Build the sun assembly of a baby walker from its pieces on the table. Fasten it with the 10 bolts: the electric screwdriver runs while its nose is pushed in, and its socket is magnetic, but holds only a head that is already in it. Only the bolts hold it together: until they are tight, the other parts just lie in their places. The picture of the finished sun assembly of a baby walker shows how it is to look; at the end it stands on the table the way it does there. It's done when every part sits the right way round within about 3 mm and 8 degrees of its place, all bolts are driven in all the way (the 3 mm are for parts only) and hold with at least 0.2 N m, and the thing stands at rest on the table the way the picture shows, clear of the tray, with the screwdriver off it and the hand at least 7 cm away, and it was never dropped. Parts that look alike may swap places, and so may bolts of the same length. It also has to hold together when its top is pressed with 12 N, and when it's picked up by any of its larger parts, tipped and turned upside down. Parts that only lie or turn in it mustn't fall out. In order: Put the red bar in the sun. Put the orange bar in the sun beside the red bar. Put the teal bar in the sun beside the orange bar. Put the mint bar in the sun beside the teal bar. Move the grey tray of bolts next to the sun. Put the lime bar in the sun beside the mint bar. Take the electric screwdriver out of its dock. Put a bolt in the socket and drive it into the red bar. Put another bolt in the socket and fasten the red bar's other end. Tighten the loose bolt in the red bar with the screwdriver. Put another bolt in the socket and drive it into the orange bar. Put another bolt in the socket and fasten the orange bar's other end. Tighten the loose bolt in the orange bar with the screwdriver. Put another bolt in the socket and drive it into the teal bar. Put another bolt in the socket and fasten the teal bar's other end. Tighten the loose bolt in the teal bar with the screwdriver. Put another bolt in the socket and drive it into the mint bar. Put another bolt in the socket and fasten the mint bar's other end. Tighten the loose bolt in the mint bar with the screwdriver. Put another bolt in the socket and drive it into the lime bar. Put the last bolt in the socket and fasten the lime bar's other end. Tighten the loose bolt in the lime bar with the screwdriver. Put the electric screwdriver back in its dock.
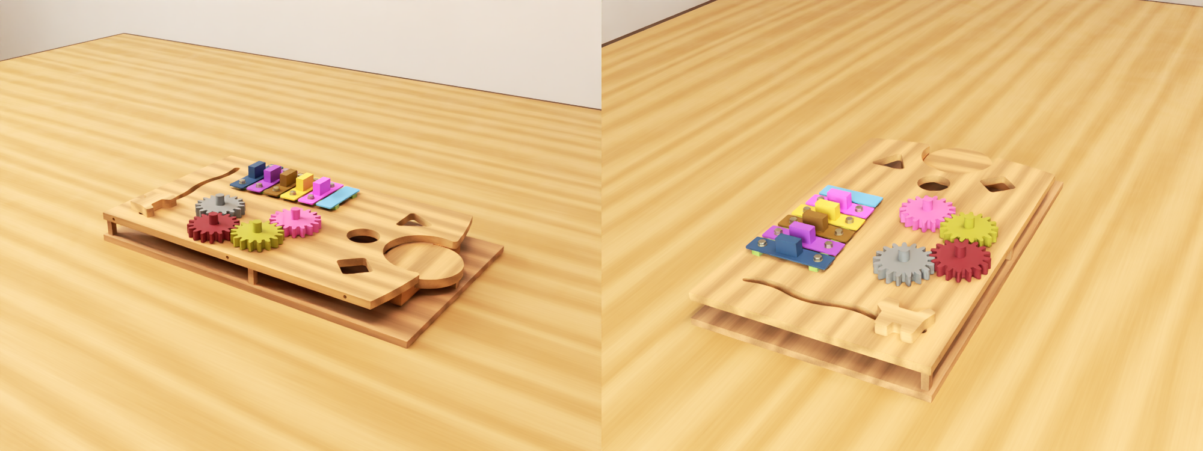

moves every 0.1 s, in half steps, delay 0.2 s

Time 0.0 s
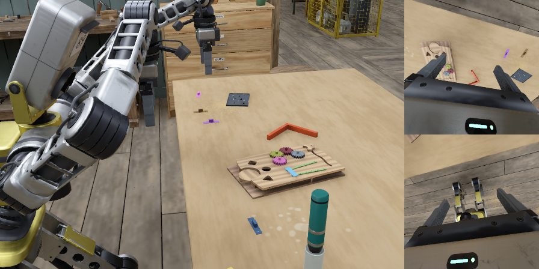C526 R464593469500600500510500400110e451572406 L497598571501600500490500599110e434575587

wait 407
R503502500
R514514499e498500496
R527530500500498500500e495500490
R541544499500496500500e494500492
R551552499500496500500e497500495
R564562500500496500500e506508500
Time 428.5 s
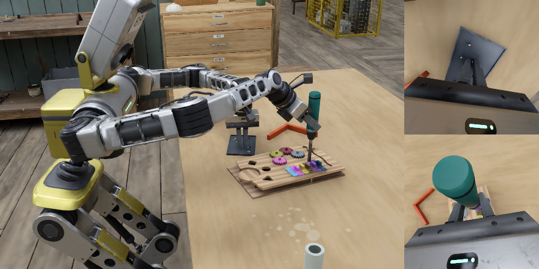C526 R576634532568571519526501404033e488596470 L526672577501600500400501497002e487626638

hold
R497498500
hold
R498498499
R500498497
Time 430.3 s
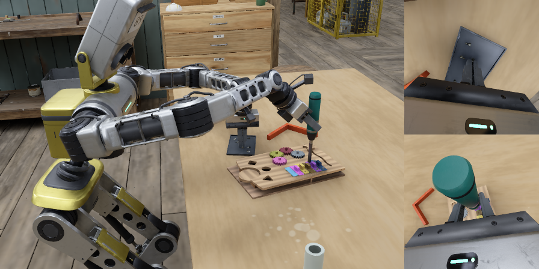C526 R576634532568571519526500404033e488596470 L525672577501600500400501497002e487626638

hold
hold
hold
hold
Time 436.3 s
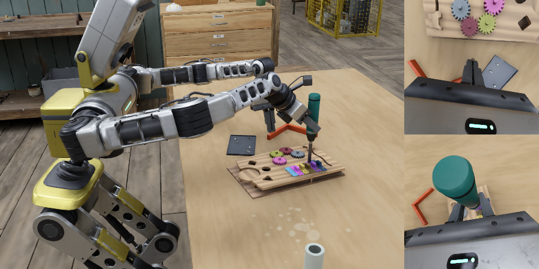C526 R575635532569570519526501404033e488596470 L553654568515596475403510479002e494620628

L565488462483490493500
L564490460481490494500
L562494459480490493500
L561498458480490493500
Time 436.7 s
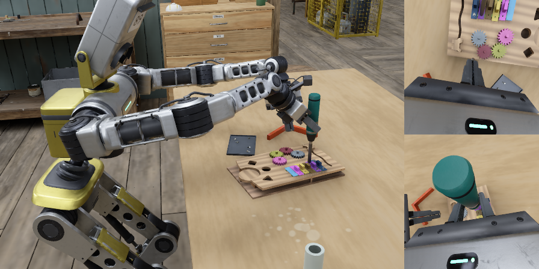C526 R576635532569570519526501404033e488596470 L569651560522590463405511470002e498619617

R500510500 L555502458478490494500
L548506457478488494500
R500512500 L539512462478488494500
L529516464478490494500
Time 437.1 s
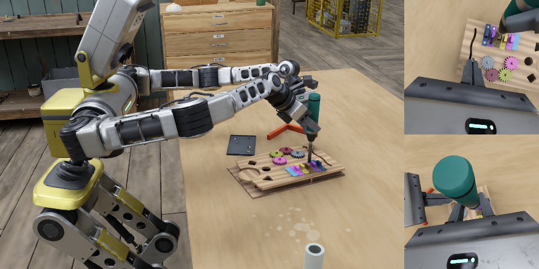C526 R576635532568570519526501404033e488596470 L580651552528583452408509462002e500619605

L516520466477492496500
L504524471477492496500
L493526478479492497500
L486528485481492497500
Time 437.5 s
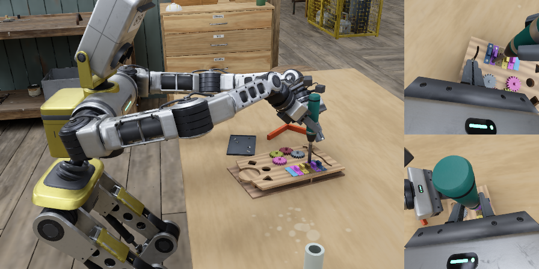C526 R576635532568570519526501404033e488596470 L585654544535573441411505454002e500625604

L484528491486494498500
L488524495490498499500
R500510500 L494518498
L500514500
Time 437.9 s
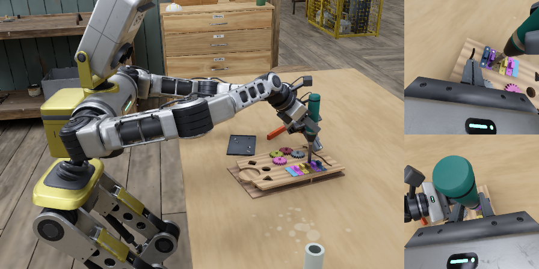C526 R576635532568570519526500404033e488596470 L582661541539564434414501449002e497634610

L500508500
R498512499 L500506500
hold
R500510500 L503504500
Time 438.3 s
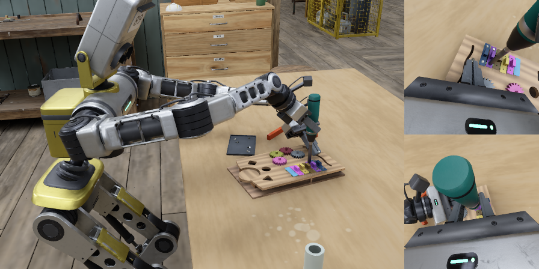C526 R575635532569570519526500404033e488596470 L582663541539564434414501450002e496635610

R500506500 L501504498
R500502500 L498504499
R500500500
R498500499
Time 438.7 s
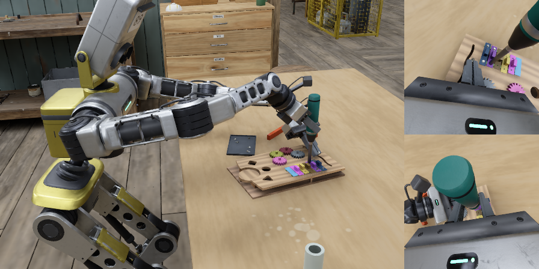C526 R576635532568570519526500404033e488596470 L582663540539564434414500450002e496635610

R498500499
hold
hold
hold
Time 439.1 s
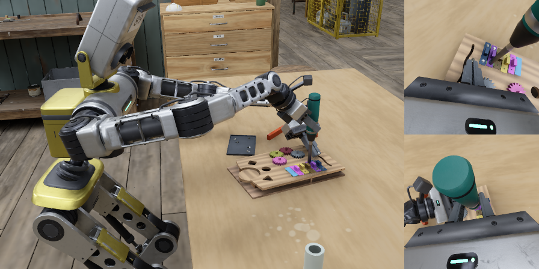C526 R576634532568570519526501404033e488596470 L582664541539564434414500450002e496635610

hold
hold
hold
hold
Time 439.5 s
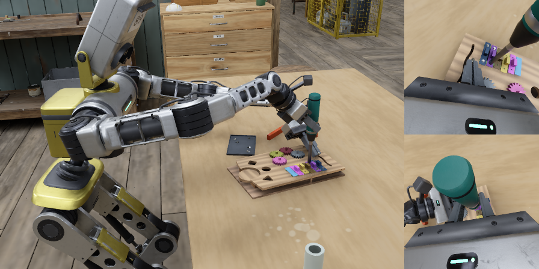C526 R576634532568570519526501404033e488596470 L582663541539564434414500450002e496635610

hold
hold
hold
hold
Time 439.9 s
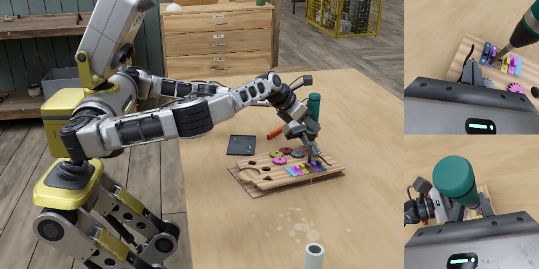C526 R576634532568570519526501404033e488596470 L582663541539564434414500450002e496635610

hold
hold
hold
hold
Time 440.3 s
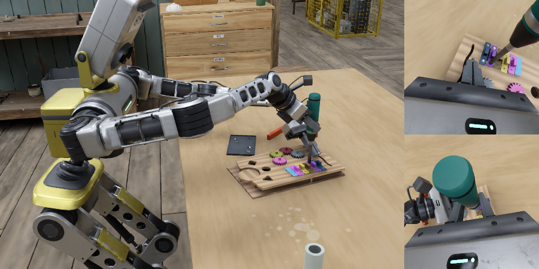C526 R576634532568570519526501404033e488596470 L582663541539564434414500450002e496635610

hold
hold
hold
hold
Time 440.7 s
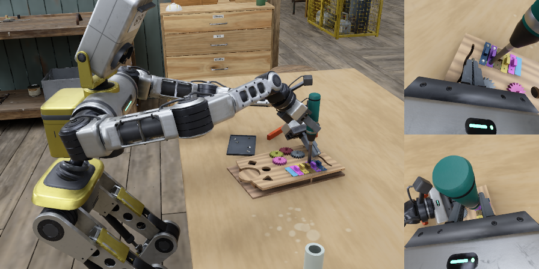C526 R576634532568570519526501404033e488596470 L582663541539564434414500450002e496635610

hold
hold
hold
hold
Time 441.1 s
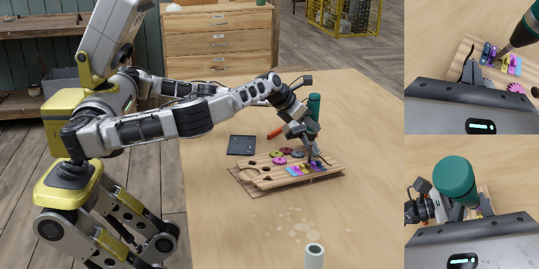C526 R576634532568570519526501404033e488596470 L582663541539564434414500450002e496635610

hold
hold
hold
hold
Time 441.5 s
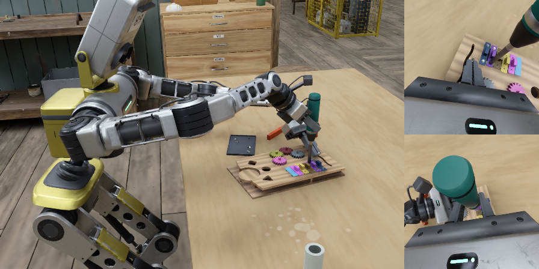C526 R576634532568570519526501404033e488596470 L582663541539564434414500450002e496635610

hold
hold
hold
hold
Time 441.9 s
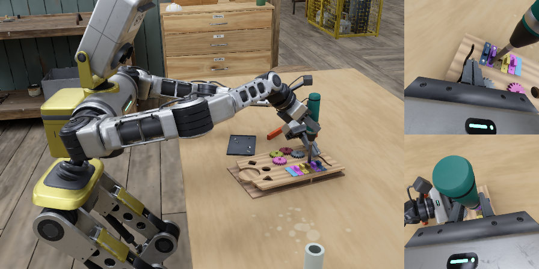C526 R576634532568570519526501404033e488596470 L582663541539564434414500450002e496635610

hold
hold
hold
hold
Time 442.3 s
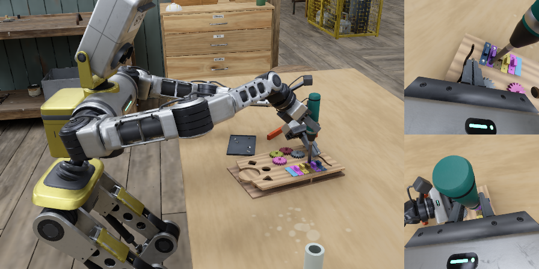C526 R576634532568570519526501404033e488596470 L582663541539564434414500450002e496635610

hold
hold
hold
hold
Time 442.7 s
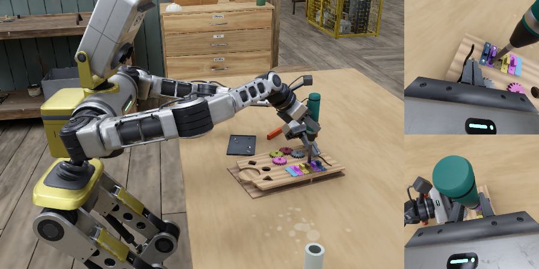C526 R576634532568570519526501404033e488596470 L582663541539564434414500450002e496635610

hold
hold
hold
hold
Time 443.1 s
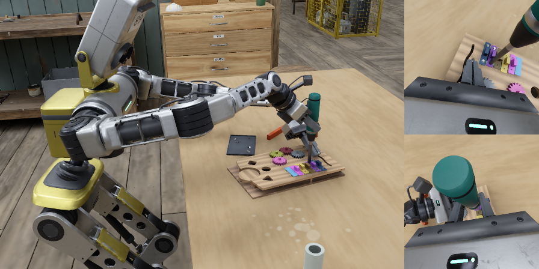C526 R576634532568570519526501404033e488596470 L582663541539564434414500450002e496635610

hold
R499500502499498502500 L500502500
R499500502499494502500 L500506500
R500500500499492502500 L500508500
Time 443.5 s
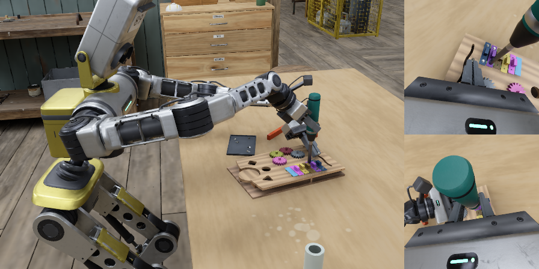C526 R576634532568570519527501404033e488596470 L582664541539564434414500450002e496635610

R500500500500492500500 L500506500
R500498500
hold
R500494500
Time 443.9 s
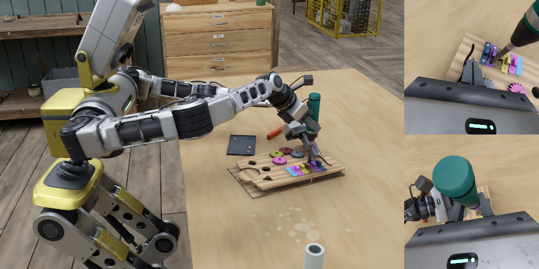C526 R575634532567570523532500405033e488597469 L582664540539563433414501450002e496636610

R500492500
R500486500
R500480500
R498474499
